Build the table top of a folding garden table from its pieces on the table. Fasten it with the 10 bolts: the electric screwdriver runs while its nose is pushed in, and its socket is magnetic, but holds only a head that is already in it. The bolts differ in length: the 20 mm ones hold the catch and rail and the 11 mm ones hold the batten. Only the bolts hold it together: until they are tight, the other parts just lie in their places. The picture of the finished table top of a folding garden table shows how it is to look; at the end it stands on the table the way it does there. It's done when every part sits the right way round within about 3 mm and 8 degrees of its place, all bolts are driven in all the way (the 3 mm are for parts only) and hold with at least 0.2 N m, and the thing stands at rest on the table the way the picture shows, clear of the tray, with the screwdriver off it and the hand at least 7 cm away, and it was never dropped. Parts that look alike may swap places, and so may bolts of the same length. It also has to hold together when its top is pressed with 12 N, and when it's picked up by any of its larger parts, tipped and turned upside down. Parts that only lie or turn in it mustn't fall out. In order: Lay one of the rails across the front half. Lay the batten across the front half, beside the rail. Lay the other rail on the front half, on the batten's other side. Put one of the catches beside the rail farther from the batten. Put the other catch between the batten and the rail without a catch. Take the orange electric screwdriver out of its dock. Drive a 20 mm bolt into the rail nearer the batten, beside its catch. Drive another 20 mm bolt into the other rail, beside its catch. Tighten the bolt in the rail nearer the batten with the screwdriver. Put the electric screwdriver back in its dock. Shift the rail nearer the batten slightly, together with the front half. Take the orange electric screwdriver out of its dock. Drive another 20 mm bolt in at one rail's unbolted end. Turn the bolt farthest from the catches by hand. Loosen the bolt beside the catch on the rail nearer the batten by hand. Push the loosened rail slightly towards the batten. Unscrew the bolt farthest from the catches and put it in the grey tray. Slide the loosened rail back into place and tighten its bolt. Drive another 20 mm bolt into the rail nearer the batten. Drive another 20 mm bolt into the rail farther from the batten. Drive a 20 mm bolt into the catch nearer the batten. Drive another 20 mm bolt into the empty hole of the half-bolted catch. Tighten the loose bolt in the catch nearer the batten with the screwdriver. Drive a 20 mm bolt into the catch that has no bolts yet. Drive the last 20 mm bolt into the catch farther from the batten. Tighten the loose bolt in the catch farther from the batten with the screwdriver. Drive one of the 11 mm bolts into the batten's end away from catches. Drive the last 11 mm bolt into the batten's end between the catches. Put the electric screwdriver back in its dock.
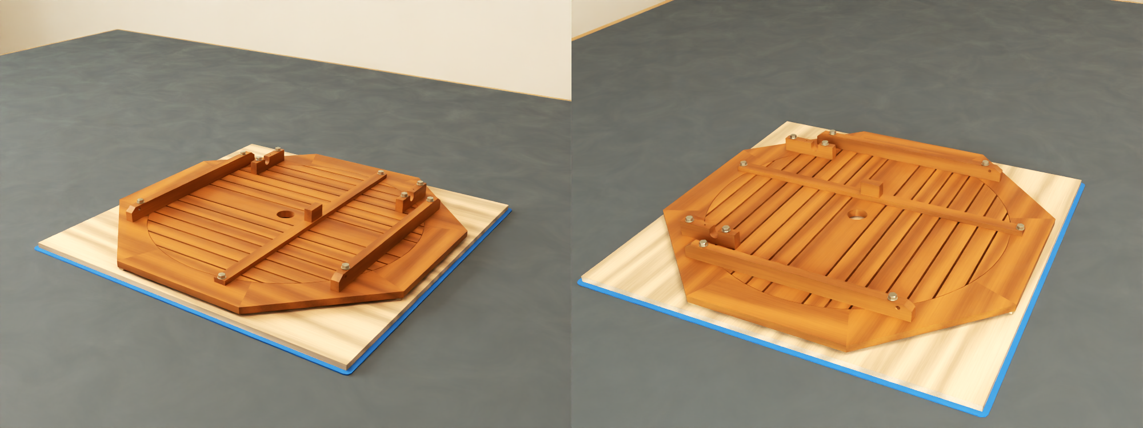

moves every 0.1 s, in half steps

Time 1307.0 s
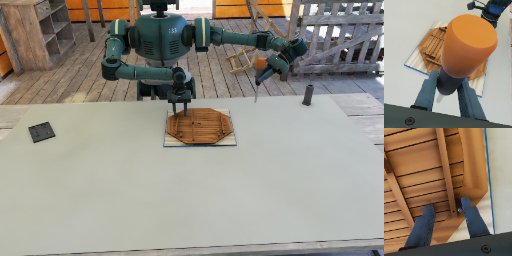C535 R482698567501600500400501499039e409630557 L572641551422561484479498598029e593625632

R493498512
R497500526
R505502520
R510500506
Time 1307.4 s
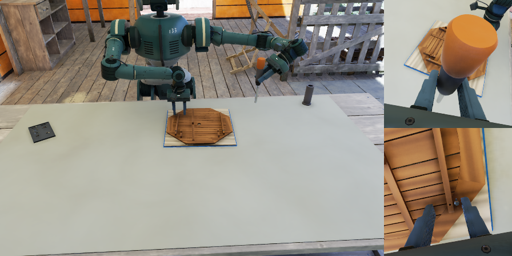C535 R482698570501600500400501499039e409630557 L572641551422561484479498598029e593625632

R506500496
R504500490
R505500484
R503498480
